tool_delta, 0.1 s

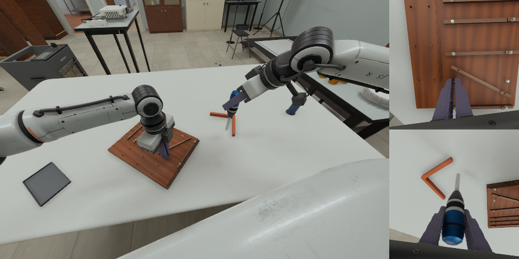R 135 312 386, -34 84 42, -78 0 -63, 37. L -114 455 252, 0 100 -1, 39 1 92, 6. Base. Head -20 50. Camera 494, 0 77 64, 100 0 0

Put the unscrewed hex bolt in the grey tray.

R499500499500500500490 L500499499500500446494 B500500500
